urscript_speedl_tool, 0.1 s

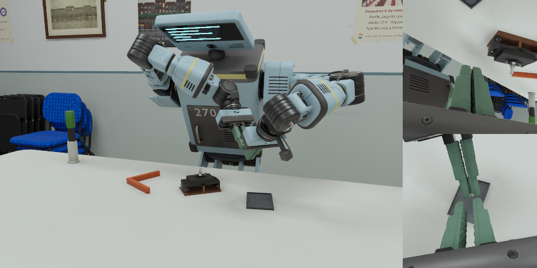R 133 234 980, 26 71 -66, -93 -1 -37, 10. L 145 258 940, -26 71 66, -93 0 -36, 2. Base. Camera 397, 0 20 98, 100 0 0

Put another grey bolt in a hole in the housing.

speedl(in_tool([0.000, -0.001, 0.007, 0.00, 0.00, 0.00]), a=5) # right
rq_move(232) # right
speedl(in_tool([0.000, 0.000, 0.000, 0.00, 0.00, 0.00]), a=5) # left
rq_move(247) # left
set_base([0.000, 0.000, 0.00])
